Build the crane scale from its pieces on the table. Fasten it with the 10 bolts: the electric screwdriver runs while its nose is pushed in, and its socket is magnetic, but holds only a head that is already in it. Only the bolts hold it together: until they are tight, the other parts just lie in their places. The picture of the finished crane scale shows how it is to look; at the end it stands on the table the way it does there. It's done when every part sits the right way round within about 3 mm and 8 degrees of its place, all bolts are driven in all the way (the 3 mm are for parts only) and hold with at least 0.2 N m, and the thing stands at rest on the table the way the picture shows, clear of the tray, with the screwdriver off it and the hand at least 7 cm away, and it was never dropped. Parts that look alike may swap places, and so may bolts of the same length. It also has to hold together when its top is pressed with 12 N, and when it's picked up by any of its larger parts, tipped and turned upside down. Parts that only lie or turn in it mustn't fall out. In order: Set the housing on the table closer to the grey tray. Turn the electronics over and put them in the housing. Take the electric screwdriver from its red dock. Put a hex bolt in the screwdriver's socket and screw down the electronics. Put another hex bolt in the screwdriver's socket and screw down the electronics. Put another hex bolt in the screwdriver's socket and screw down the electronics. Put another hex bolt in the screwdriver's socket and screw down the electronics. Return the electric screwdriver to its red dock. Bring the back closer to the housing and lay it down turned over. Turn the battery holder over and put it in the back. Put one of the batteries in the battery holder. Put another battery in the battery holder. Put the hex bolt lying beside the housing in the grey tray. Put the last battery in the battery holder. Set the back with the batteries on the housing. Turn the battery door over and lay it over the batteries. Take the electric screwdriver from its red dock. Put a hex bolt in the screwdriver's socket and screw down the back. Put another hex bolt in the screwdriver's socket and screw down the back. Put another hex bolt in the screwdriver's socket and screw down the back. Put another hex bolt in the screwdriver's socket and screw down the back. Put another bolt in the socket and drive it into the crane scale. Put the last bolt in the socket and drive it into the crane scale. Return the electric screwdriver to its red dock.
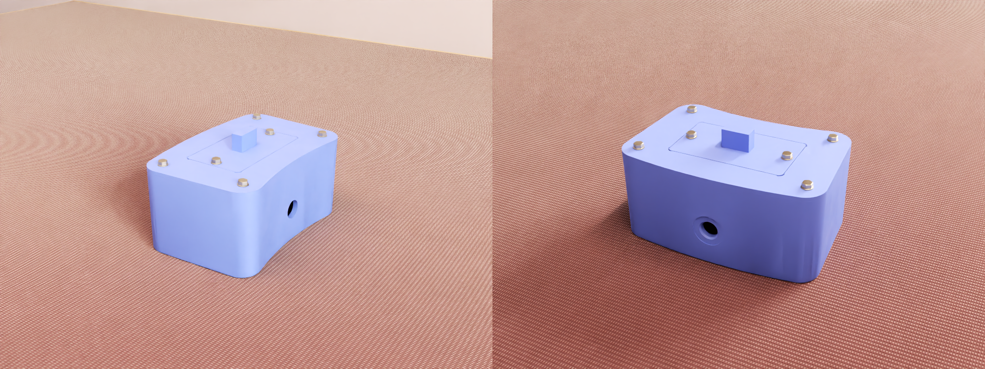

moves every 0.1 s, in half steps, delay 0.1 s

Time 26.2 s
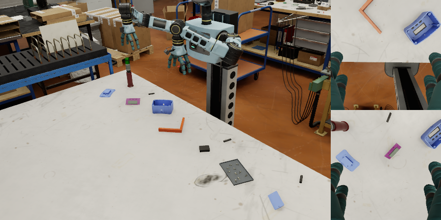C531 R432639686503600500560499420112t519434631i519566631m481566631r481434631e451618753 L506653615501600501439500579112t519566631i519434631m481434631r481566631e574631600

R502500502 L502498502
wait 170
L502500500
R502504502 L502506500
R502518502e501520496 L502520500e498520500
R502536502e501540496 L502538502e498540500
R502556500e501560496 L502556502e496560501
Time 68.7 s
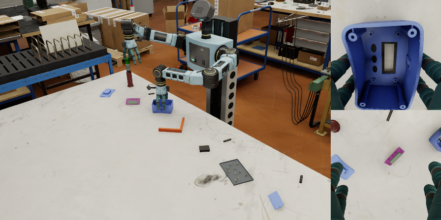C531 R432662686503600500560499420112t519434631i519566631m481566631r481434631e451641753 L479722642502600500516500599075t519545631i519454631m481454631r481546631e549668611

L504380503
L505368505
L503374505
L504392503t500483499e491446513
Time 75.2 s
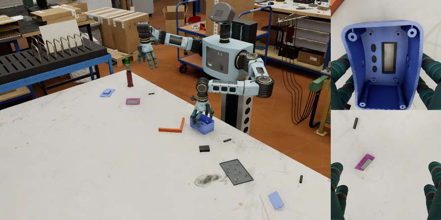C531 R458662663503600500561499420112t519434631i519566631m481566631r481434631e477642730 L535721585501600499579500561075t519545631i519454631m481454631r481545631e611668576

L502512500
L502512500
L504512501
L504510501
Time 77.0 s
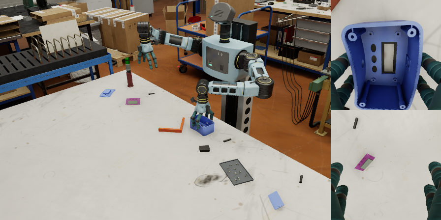C531 R458662663503600500561499420112t519434631i519566631m481566631r481434631e477642730 L535723585501600499579500561082t519549631i519451631m481451631r481548631e611669576

Li500492500m500492500r500509500
Lt500501500i500498500m500498500r500502500
hold
L500496502
L502484500
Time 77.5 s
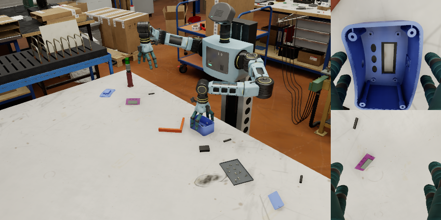C531 R458662663503600500561499420112t519434631i519566631m481566631r481434631e477642730 L535723585501600499579500561105t519560631i519439631m481439631r481560631e611669576

L502466500
L502440500
L500422502
L500416502
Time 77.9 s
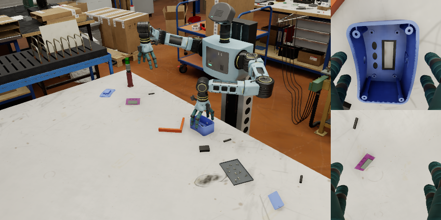C531 R458662663503600500561499420112t519434631i519566631m481566631r481434631e477642730 L535720585501600499579500561104t519560631i519439631m481439631r481560631e611668576

L500426502
L502448502
hold
hold
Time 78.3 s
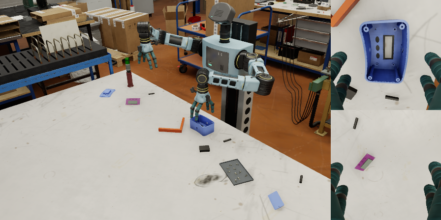C531 R458662663503600500561499420112t519434631i519566631m481566631r481434631e477642730 L535707585501600499579500561104t519560631i519439631m481439631r481560631e610664576

hold
hold
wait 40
L502496502
L502486502
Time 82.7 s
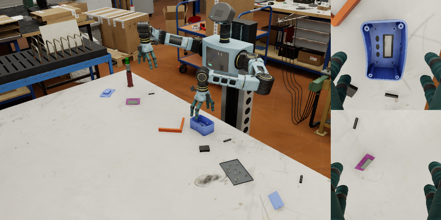C531 R458662663503600500561499420112t519434631i519566631m481566631r481434631e477642730 L535706585501600499579500561104t519560631i519439631m481440631r481560631e610664576

L504474503
L504464501
L504462501
hold
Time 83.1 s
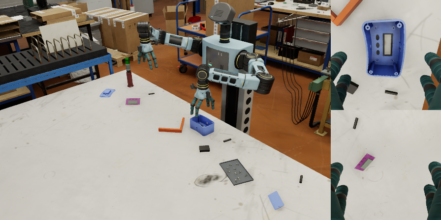C531 R458662663503600500561499420112t519434631i519566631m481566631r481434631e477642730 L535702585501600499579500561104t519560631i519439631m481440631r481560631e610663576

L502484502
hold
hold
hold
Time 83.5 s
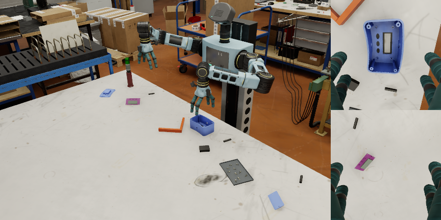C531 R458662663503600500561499420112t519434631i519566631m481566631r481434631e477642730 L535699585501600499579500561104t519560631i519439631m481440631r481560631e609662576

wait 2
B505497500
B516490500
B529481501
B538474501
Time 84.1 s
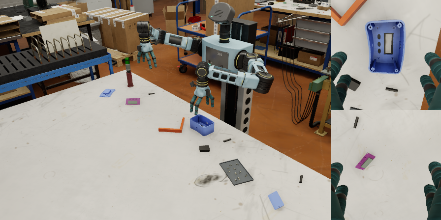C531 R458662663502600500561499420112t519434631i519566631m481566631r481434631e474642729 L534699585500600499579500561104t519560631i519439631m481440631r481560631e606662576

B542472501
B540474501
B532479501
B519487501
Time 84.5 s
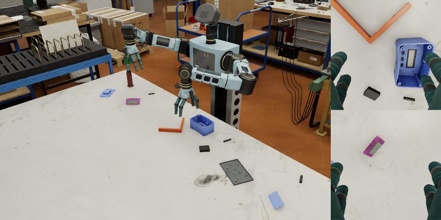C531 R434663661503600500561498421112t519434631i519566631m481566631r481434631e454642728 L511700583501600499579500561104t519560631i519439631m481439631r481560631e586662575

hold
hold
hold
hold
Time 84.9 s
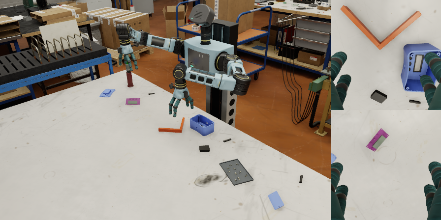C531 R430662661503600500561499421112t519434631i519566631m481566631r481434631e448642728 L507699583501600499579500561104t519560631i519439631m481440631r481560631e581662574

hold
hold
hold
hold
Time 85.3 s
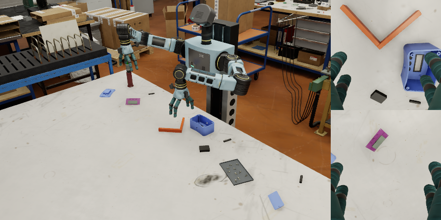C531 R429663660503600501561499421112t519434631i519566631m481566631r481434631e448642727 L507700583501600499579500561104t519560631i519439631m481439631r481560631e581662574

hold
hold
hold
hold
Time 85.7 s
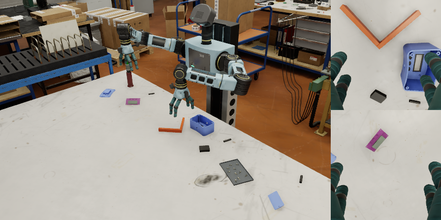C531 R430662660503600500561499421112t519434631i519566631m481566631r481434631e448642727 L507699583501600499579500561104t519560631i519439631m481440631r481560631e581662574

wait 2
R502500502t500503500i500497500m500497500r500503500
R499514504504492499500t500512500i500488500m500488500r500512500
R497534506509482496500e500500498
R498562510516468491500t500502501i500496501m500496501r500504501e501500496
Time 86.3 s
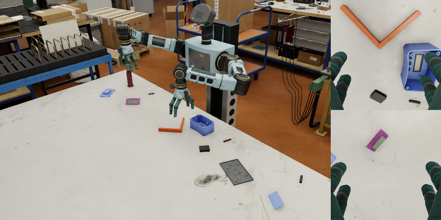C531 R429663660503600501562499421108t519439632i519562632m481562632r481438632e448642727 L507699583501600499579500561104t519560631i519439631m481440631r481560631e581662574

R499588514523458486500t500512502i500481502m500481502r500519502e501502494
R498604520527450485500t500525501i500463499m500463499r500537499e500504490
R498612522530444483500t500536497i500448491m500448491r500552491e501500482
R496616522532442484500t500492497i500511497m500511497r500489497e505498473
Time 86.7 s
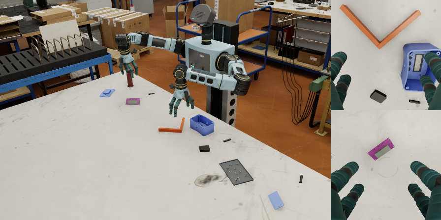C531 R429678662508598515579503439057t519461633i519534633m481534633r481467633e448642727 L507699583501600499579500561104t519560631i519439631m481440631r481560631e581662574

R496620522532442484500t500480498i500528499m500528499r500472499e508500461
R495620517532442484500
R493616515530444483500
R493602513527450485500e503538452
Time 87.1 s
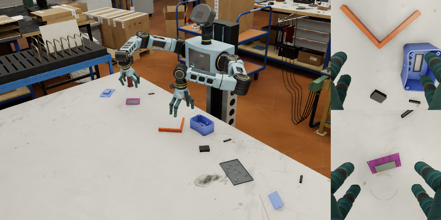C531 R429697665509593536595503468085t519448631i519549632m481549632r481451632e449643722 L507699583501600499579500561104t519560631i519439631m481440631r481560631e581662574

R495582513521458488500
R498554510514472492500
hold
hold
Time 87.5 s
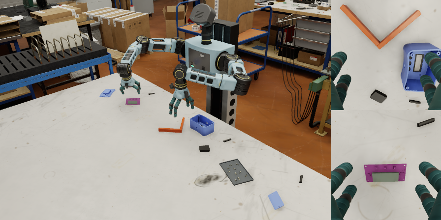C531 R428710667506588548599498490089t519447631i519553631m481552631r481448631e449648715 L507699583501600499579500561104t519560631i519439631m481440631r481560631e581662574

hold
hold
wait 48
R500502502496500501500t500494500i500506500m500506500r500494500
R500512502479500502500t500490500i500510500m500510500r500489500
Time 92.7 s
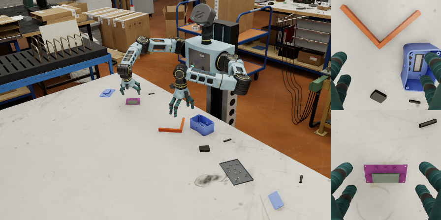C531 R428711667506587548600499491090t519447631i519553631m481553631r481447631e449649715 L507699583501600499579500561104t519560631i519439631m481440631r481560631e581662574

R498524500458500504500t500491500
R498538498433500507500i500506500m500506500
R498548498417500508500r500498500
R501554496422502505500
